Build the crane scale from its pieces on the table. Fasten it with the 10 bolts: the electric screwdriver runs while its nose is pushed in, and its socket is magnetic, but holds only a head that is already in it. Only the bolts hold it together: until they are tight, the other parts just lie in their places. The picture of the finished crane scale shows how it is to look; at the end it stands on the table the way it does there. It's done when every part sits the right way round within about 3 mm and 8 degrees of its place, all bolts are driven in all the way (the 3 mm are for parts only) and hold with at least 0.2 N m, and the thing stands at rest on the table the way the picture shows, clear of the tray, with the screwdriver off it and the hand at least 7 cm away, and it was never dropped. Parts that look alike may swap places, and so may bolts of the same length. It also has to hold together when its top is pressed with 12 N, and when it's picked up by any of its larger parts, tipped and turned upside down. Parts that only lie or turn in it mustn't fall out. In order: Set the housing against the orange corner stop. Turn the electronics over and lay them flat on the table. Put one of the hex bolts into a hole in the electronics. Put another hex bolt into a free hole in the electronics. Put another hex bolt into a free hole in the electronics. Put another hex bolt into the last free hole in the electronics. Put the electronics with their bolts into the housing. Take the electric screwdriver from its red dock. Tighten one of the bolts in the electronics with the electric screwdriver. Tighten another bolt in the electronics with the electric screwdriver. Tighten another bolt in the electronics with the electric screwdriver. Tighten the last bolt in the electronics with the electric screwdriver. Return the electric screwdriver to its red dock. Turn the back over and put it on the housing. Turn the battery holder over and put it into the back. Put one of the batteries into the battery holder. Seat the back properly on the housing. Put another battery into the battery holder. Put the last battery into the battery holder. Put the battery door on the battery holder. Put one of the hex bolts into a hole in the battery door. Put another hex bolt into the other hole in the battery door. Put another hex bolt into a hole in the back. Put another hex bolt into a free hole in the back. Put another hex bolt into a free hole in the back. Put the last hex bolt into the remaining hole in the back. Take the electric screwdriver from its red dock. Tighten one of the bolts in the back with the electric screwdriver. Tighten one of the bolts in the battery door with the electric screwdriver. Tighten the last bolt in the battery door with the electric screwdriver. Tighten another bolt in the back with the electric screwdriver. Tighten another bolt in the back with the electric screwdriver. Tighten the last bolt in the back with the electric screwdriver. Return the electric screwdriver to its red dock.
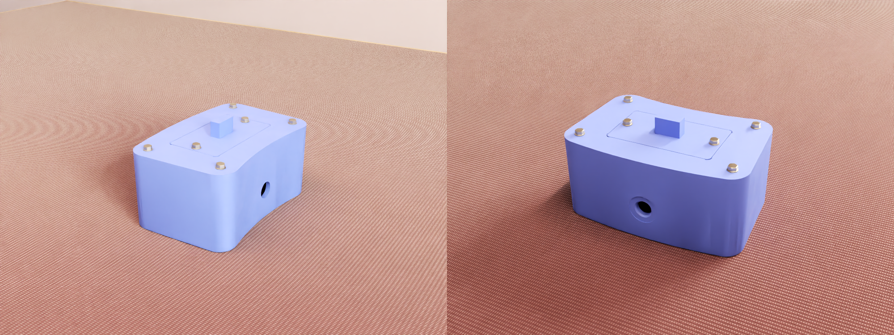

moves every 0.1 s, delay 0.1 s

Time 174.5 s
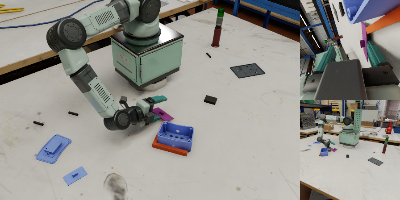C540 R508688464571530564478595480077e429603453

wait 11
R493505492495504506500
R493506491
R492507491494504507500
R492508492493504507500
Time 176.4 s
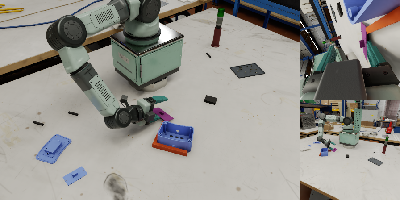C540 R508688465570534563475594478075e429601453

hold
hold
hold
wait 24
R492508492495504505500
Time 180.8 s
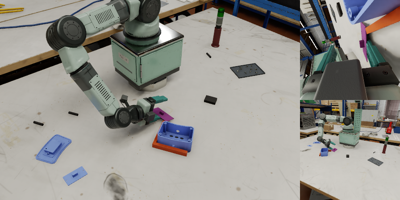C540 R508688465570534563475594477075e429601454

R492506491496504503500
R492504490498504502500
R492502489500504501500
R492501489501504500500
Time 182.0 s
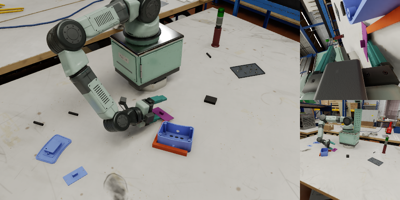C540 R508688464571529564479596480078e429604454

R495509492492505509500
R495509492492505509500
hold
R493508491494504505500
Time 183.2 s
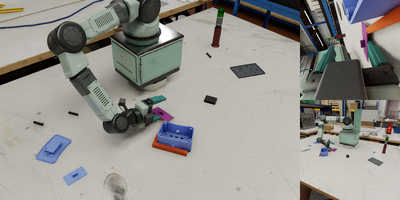C540 R508687464572524565483597483079e429606454

R492503491495505506500
R493505491493505508500
R494506492492505510500
R494507492492505510500
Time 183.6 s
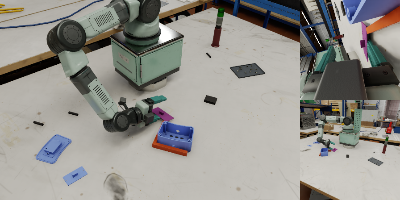C540 R508688464571528564480596480078e429605454

R494508491492505510500
R494509491492504509500
hold
R492508491494504505500
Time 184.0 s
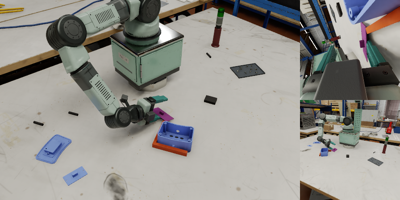C540 R508688465570535563474594477075e430600453

R492506490496504503500
R491504490498504502500
R491503489500504501500
R491501489501504500500
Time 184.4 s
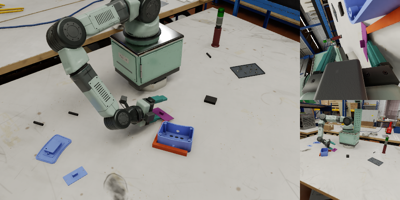C540 R508688464571531564478595479077e429602454

R491500489501505500500
R491500489500505501500
hold
R492502490496505505500
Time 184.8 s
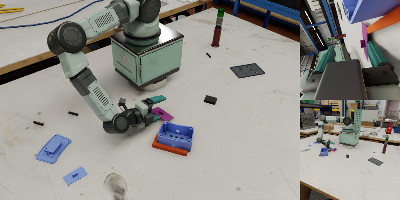C540 R508687464572523565483597484079e429606454

R493504491495505507500
R493505491493505508500
R494507491492505509500
R494507491492505510500
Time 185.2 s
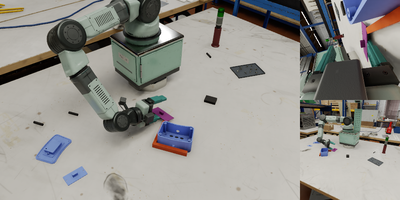C540 R508688464571529564480596480078e429604454

R494508492492505510500
R494509492492504509500
hold
R493508491495504505500
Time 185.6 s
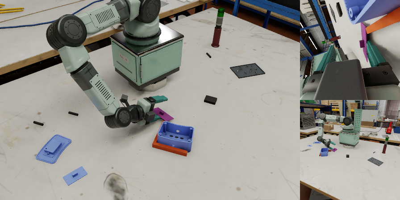C540 R508688465570535563474594477075e430600453

R492506491497504503500
R491504490498504502500
R491503490500504501500
R490501489501504500500
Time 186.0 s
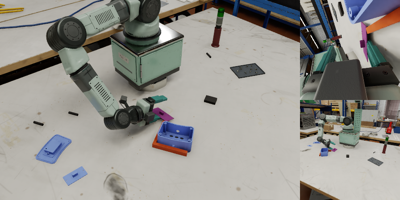C540 R508688465571531564478595478077e429602453

R491500489501505500500
R491500489500505501500
hold
R492502490497505505500
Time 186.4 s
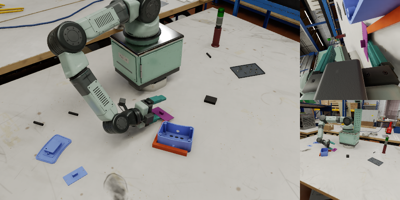C540 R508687464572524565483597483080e429606454

R492504491495505507500
R493505492493505508500
R493507492492505509500
R493508492492505510500
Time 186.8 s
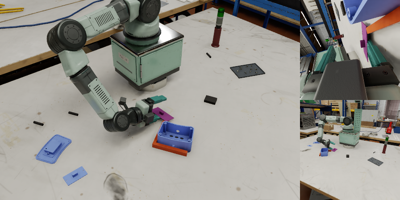C540 R508688464571529564480596480078e429604453

R494508492493505510500
R494508492492504509500
Re496488504
hold
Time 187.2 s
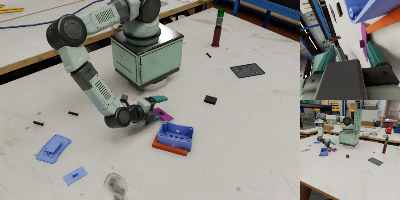C540 R508688465570535562474594477076e430600453

hold
R493508491
hold
hold
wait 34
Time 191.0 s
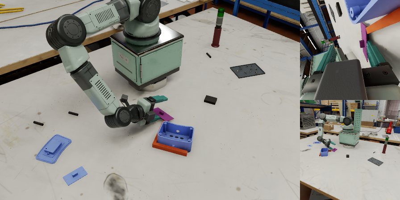C540 R508688465569535563474594476076e429600453

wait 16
R493507491496504505500
R492505491498504502500
R493503491500505500500
R494501491502505499500
R496500493502504499500
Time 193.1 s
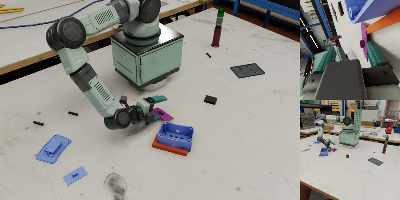C540 R508688465571531563478595478077e429603454

R498500495500504500500
R501500497
R503500499499503502500
R503499501
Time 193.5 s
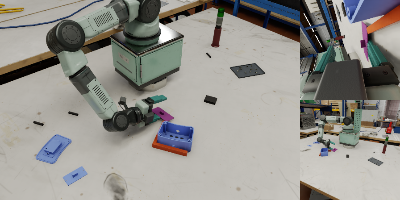C540 R508688464573527563481596482080e428605455

R503498502
R502497502
R501494501
R500488500
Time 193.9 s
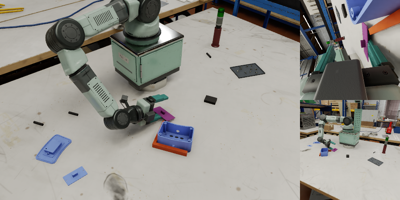C540 R509687465574528562479596482080e427604455

R499482499
R499478500
R500475500
R501473499
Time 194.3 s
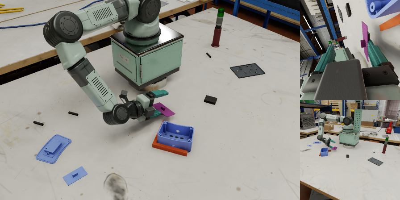C540 R509680465574528561479596482080e427597456

R500469498499499502500
R501469494496496505500
R502472488492493508500
R503479483489492511514
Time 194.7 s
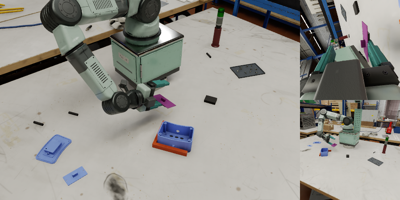C540 R509668464571532562476595479080e428584458

R504486479488491512500e527463495
R505492476488491511500
R505496474487491510500
R505499472487491510500
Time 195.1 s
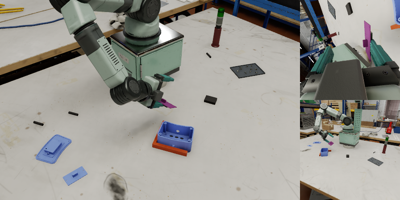C540 R511661455556554563465584459094e440568456

R505502471487491510500
R505504470486491510500
R505504469486491509500
R504505468486492509500
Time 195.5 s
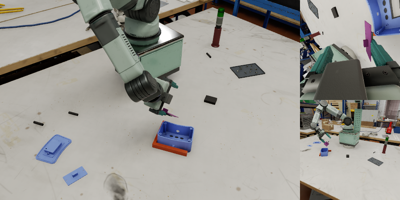C540 R513661443538573557460569439094e453561452

R504506468485491509500
R505509470484491508500
R504514471484491507500
R503521475486492506500
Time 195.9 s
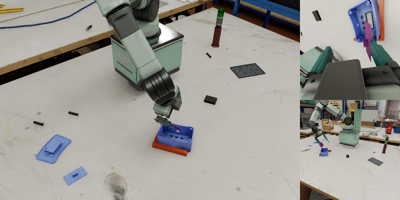C540 R515664430522587544462549421094e465557450

R503529483489493505500
R503531489492495503500
R502527495
R500520498498500501500
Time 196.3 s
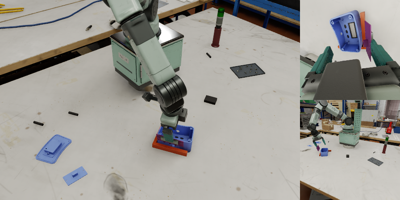C540 R517675422511595530468532411094e473560446

R501514500
R500509500
hold
hold
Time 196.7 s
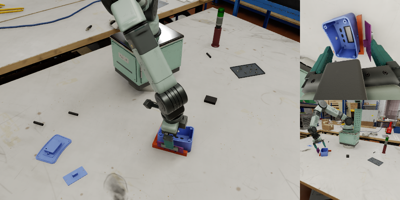C540 R517682421510595529468531410094e474564444

hold
hold
hold
hold
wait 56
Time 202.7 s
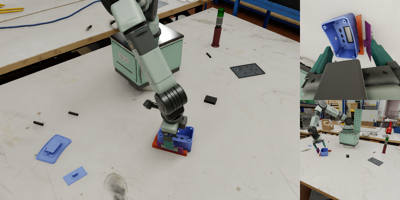C540 R517682421511595529468530410094e474564444

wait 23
R501502501503500499500
R502505503506500498500
R501507503506500498500
R500507502
R500505501
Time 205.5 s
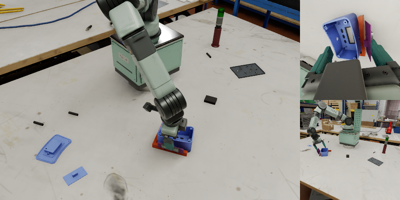C540 R517684422512593535469537412094e473568442

hold
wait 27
R500500501
R501500502
R501500502
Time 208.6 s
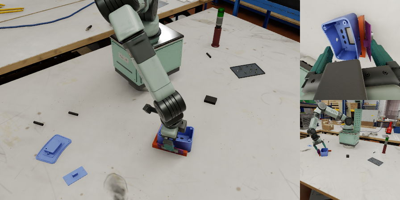C540 R517685422513593535469537413094e473569441

hold
R501500501
R501500502
hold
